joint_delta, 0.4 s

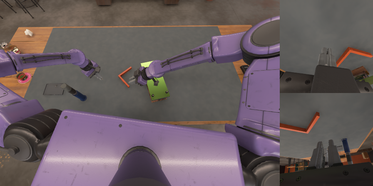R joints 112 9 44 107 -19 -6 -59, 402 104 152, 0 67 -75, -100 0 0, 14. L joints 124 69 24 110 -61 -55 99, 425 336 99, 1 -24 -97, 87 -48 13, 2. Torso joints 799. Base. Camera 106 9 729, 36 5 -93, 14 -99 0

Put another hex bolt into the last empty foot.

R495494499496498507499500 L465343535566513627778498 T501 B500500500
